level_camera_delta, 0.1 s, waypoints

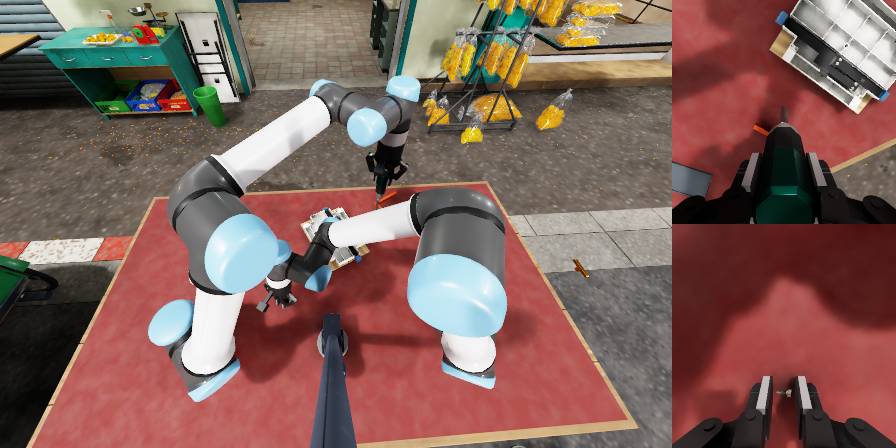R -196 823 221, -12 97 -22, -87 0 49, 17. L 157 535 545, 0 100 -2, -90 1 44, 33. Camera 852, 0 83 56, 100 0 0

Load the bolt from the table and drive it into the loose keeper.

R500502500500500500500 L500498501500502500467
